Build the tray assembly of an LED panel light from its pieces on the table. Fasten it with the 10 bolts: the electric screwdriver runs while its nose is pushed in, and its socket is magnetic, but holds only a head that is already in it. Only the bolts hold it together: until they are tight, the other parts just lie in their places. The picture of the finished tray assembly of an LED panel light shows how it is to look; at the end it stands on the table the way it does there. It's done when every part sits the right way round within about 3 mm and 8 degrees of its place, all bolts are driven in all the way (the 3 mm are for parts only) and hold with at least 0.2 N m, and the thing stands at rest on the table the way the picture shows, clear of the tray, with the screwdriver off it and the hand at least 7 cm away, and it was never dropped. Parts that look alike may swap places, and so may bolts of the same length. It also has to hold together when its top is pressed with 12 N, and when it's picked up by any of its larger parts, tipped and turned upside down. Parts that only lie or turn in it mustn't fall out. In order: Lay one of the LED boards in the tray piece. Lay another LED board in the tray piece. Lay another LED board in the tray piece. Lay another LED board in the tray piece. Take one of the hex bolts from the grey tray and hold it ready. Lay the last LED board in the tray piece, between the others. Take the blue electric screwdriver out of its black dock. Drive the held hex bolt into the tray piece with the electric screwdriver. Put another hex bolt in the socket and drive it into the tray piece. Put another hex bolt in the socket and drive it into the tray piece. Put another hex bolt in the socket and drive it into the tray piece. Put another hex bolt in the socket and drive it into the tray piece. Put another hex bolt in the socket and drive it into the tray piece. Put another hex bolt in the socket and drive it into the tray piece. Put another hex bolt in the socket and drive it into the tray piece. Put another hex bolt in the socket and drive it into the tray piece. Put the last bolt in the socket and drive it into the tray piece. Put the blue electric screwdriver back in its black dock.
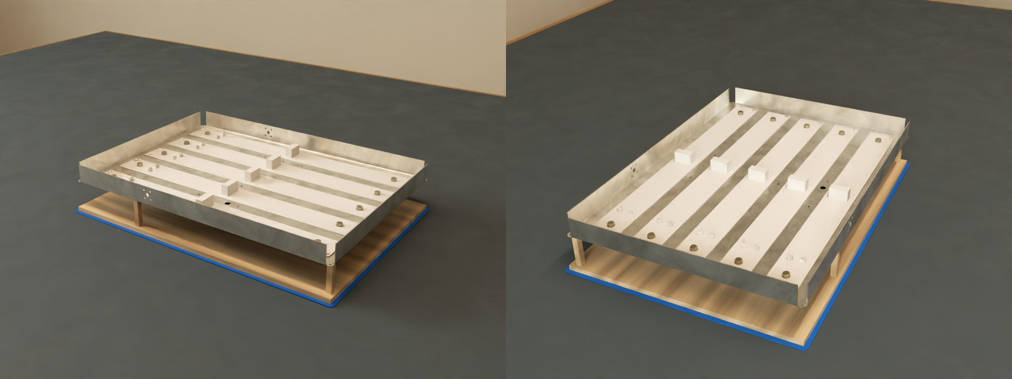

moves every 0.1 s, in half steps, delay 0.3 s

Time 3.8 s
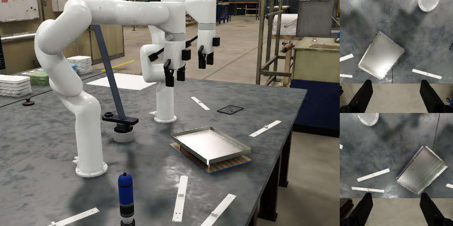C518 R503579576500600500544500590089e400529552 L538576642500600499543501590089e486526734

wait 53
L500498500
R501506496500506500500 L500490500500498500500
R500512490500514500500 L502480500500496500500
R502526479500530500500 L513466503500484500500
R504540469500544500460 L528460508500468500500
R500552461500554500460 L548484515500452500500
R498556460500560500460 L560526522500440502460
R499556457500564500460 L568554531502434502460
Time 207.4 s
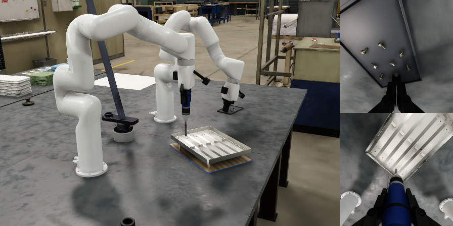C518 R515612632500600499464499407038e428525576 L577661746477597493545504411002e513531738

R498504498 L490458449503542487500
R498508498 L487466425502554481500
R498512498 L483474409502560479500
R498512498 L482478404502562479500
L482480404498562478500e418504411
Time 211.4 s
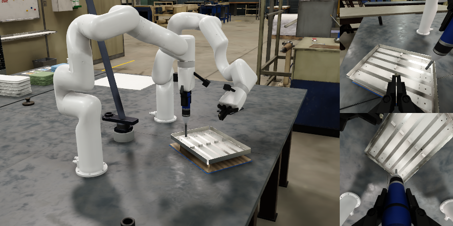C518 R515614631500600500464500407038e428525576 L555631628443548433424500565002e519531709

hold
hold
hold
hold
hold
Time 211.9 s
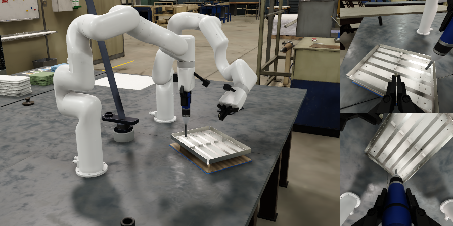C518 R515614631500600500464500407038e428525576 L555631628443548433424500565002e519531709

hold
hold
hold
hold
hold
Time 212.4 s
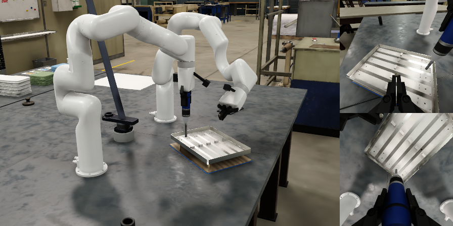C518 R515614631500600500465500407038e428525576 L555631628443548433424500565002e519531709

hold
hold
hold
hold
hold
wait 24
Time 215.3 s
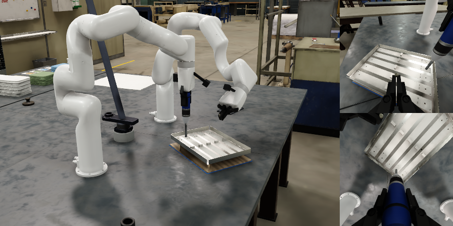C518 R515614631500600500464500407038e428525576 L555631628443548433424500565002e519531709

hold
hold
hold
hold
hold
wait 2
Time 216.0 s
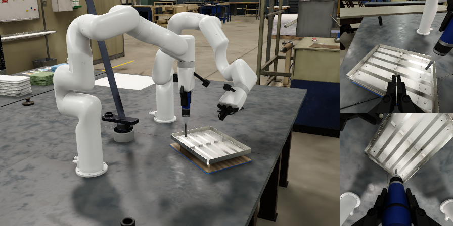C518 R515614631500600500464500407038e428525576 L555631628443548433424500565002e519531709

hold
hold
hold
hold
hold
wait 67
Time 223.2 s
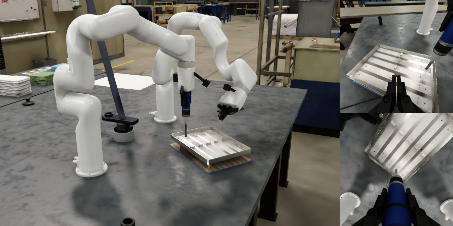C518 R515614631500600500464500407038e428525576 L555631628443548433424500565002e519531709

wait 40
R500506498
R500504498
R500502498
R498500500
R498498500
hold
hold
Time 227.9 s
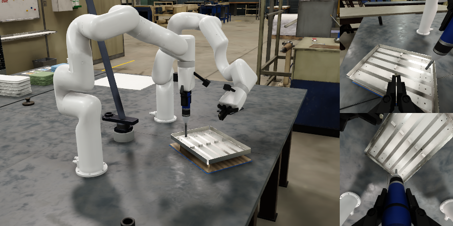C518 R515613631500600500464500407038e428525576 L555631628443548433424500565002e519531709

hold
R500504500
R500506498
R500508498
R500508498
R498508500
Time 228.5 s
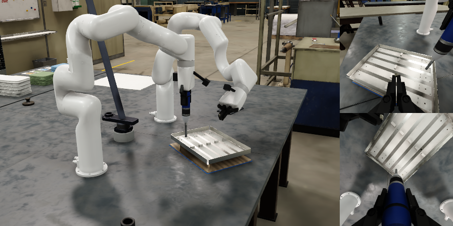C518 R515613631500600500464500407038e428525576 L555631628443548433424500565002e519531709

R498508498
R498510498
hold
R500508498
R500508498
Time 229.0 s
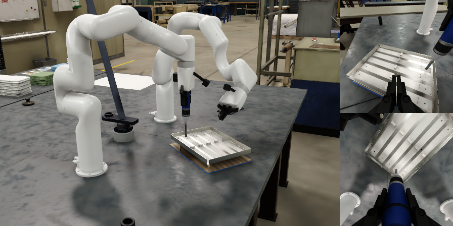C518 R515614631500600500465500406038e428525575 L555631628443548433424500565002e519531709

hold
hold
hold
hold
hold
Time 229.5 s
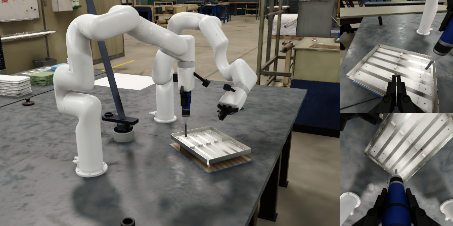C518 R515614631500600500465500406038e428525576 L555631628443548433424500565002e519531709

hold
hold
hold
hold
hold
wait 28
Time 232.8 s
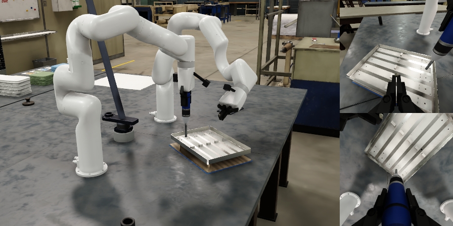C518 R515614631500600500465500407038e428525576 L555631628443548433424500565002e519531709

hold
hold
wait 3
R498506498
R498498498
R498488498
